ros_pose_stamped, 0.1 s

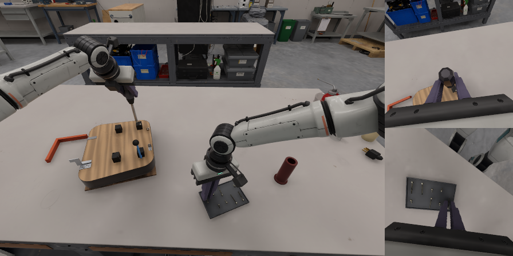R 442 -38 27, -4 11 -99, -39 91 12, 9. L 754 271 234, 61 0 -80, 0 -100 0, 31. Base. Camera 154 2 576, 76 2 -65, 3 -100 0
right_pose: {position: {x: 0.4423, y: -0.0377, z: 0.0266}, orientation: {x: 0.202, y: -0.977, z: -0.060, w: 0.010}}
right_gripper: {position: 0.0091}
left_pose: {position: {x: 0.7537, y: 0.2711, z: 0.2337}, orientation: {x: -0.948, y: 0.001, z: -0.320, w: 0.001}}
left_gripper: {position: 0.0309}
base: {forward: 0.0000, left: 0.0000, turn_left: 0.000}

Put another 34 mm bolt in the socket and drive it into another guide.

right_pose: {position: {x: 0.4435, y: -0.0388, z: 0.0205}, orientation: {x: 0.200, y: -0.977, z: -0.066, w: 0.014}}
right_gripper: {position: 0.0095}
left_pose: {position: {x: 0.7538, y: 0.2711, z: 0.2257}, orientation: {x: -0.948, y: 0.001, z: -0.318, w: 0.001}}
left_gripper: {position: 0.0211}
